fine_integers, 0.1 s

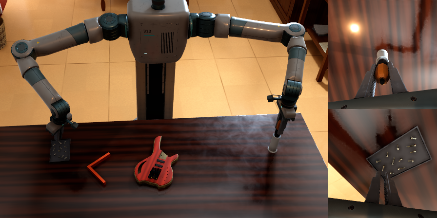R 414 -520 46, -21 -20 -96, 78 -63 -4, 10. L 519 563 153, 0 0 -100, -100 0 0, 28. Base. Camera 1805 -134 1547, -72 7 -69, 8 100 3
41390,-52021,4566,27216,13034,-4282,1028,51914,56330,15314,-22214,22211,16,2825,0,0,0

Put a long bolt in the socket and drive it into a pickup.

41123,-52042,3180,27496,11358,-4873,1028,51933,56280,15313,-22212,22216,-64,0,-4,-7,-2
